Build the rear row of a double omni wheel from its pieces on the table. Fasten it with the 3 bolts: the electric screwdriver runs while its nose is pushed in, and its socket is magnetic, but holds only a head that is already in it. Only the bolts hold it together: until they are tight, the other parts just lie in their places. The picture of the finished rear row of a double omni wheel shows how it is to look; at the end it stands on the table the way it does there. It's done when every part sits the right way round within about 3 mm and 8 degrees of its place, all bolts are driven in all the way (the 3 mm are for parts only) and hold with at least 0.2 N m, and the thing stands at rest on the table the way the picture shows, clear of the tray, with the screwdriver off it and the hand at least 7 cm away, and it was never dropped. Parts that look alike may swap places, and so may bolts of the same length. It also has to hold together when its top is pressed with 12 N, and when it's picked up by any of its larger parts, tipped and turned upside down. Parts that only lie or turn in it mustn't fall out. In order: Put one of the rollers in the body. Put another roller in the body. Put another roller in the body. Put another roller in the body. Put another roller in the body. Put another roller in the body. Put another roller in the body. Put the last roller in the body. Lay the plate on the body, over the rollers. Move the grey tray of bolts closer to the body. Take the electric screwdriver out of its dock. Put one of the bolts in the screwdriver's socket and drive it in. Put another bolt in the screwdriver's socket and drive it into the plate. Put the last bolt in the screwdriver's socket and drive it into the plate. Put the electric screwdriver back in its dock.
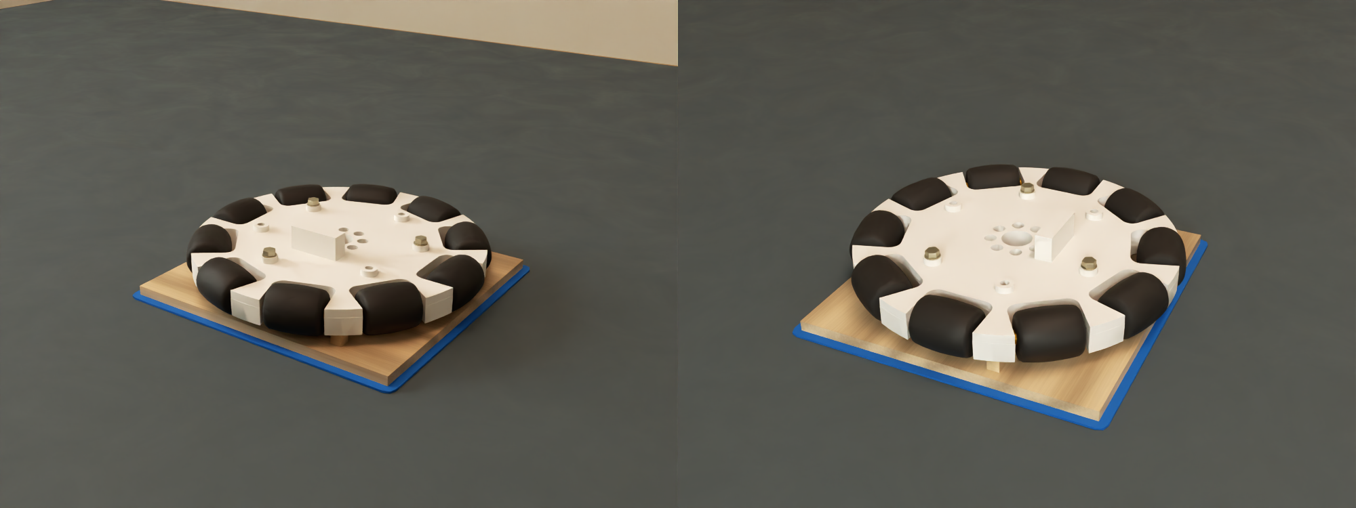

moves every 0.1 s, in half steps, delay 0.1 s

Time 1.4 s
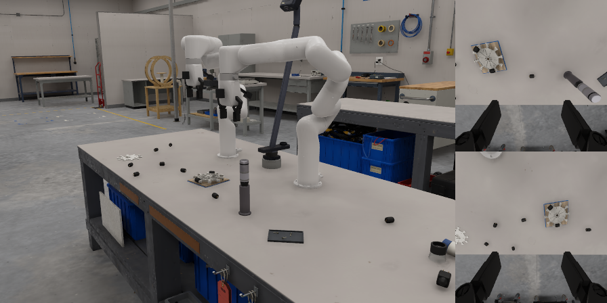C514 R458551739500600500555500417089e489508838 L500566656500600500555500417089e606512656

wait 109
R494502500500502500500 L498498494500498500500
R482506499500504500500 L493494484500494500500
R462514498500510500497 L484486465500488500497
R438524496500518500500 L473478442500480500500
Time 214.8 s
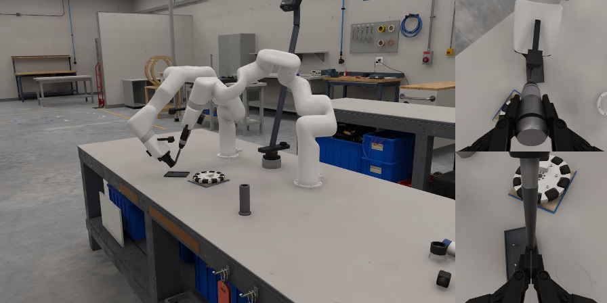C514 R428630721563578492468517407002e458526783 L447592709464589528519478595034e568524728

R502498502498506502500
hold
hold
hold
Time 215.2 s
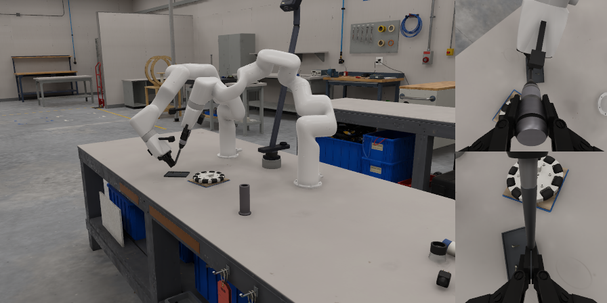C514 R428630722561578487462514409002e460523786 L447592709464589528519478596034e568524728

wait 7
R500500498500496498500
R498500498502492496500
R498498500504488496500
R500498500504488496500
R500498498504488496500
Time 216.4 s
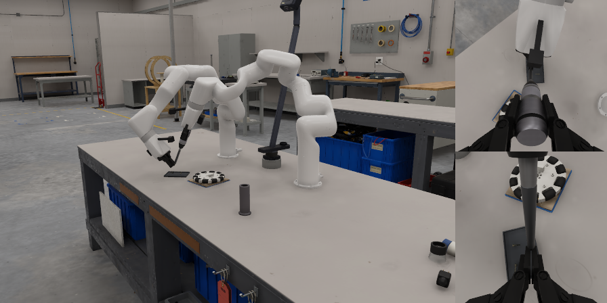C514 R427630722563578491467516407002e459525784 L447592709464589528519478596034e568525728

R500500498504488494500
hold
hold
R500498498500500500500
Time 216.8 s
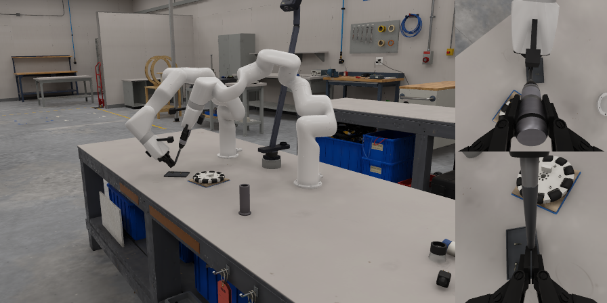C514 R427630722565576498475520405002e457528782 L447592709464589528520478596034e568524728

hold
hold
hold
hold
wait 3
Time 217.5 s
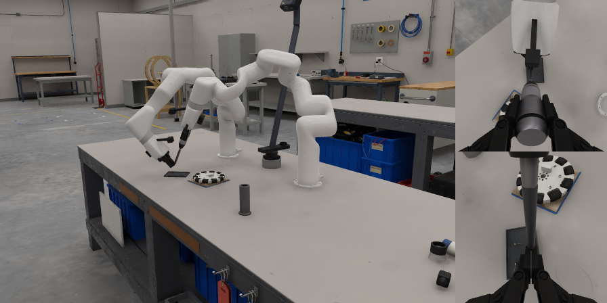C514 R427630721565576498475520405002e457528782 L447592709464589528519478596034e568524728

hold
R500500500
R498504502
R496510502
R494514504500498498500
R494516506502496498500
R496514504505490490500
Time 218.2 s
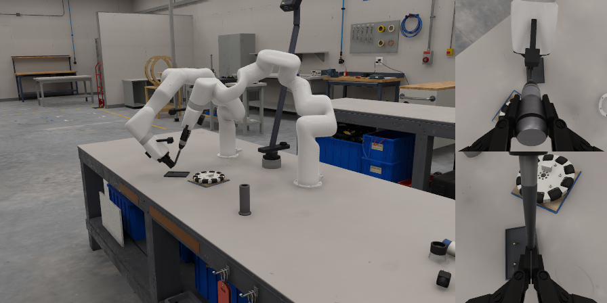C514 R427631721566576499476520405002e456529781 L447593709463589527519478596034e568525729

R498510500507482480500
R500512502509480474500
R500512500508480472500
R498510500505482474500
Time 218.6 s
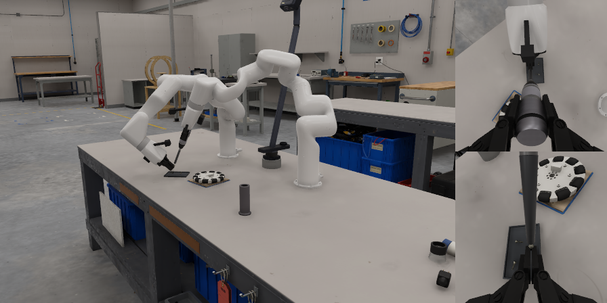C514 R426634722573567509488526404002e449539777 L447592709463589528519478596034e568525728

R500508500505486480500
R498504500503492488500
hold
hold
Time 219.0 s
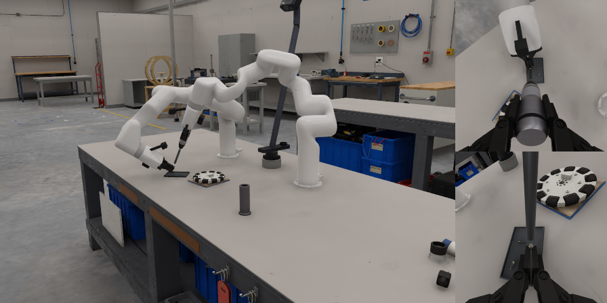C514 R426635722580556519502530404002e443553773 L447592709463589528519478596034e568525728

R502500500
hold
hold
hold
